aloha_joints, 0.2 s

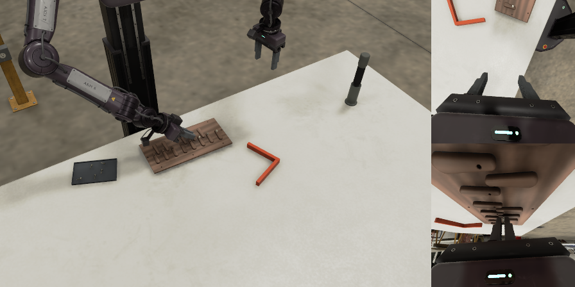R joints 44 31 -104 78 -9 5 31, 388 26 39, 11 72 -68, -99 4 -12, 6. L joints 103 71 -122 115 -70 -5 52, 390 329 253, 0 -1 -100, -98 -17 0, 68. Torso joints 883. Base. Camera 1350 -430 1148, -59 34 -74, 50 86 0
[1.792, 1.242, -2.133, 2.008, -1.218, -0.086, 0.905, 0.62, 0.773, 0.546, -1.813, 1.369, -0.158, 0.090, 0.541, 0.05, 0.883, 0.000, 0.000, 0.000]

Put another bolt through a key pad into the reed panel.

[1.791, 1.242, -2.133, 2.008, -1.218, -0.086, 0.905, 0.62, 0.771, 0.545, -1.814, 1.367, -0.156, 0.091, 0.539, 0.00, 0.883, 0.000, 0.000, 0.000]
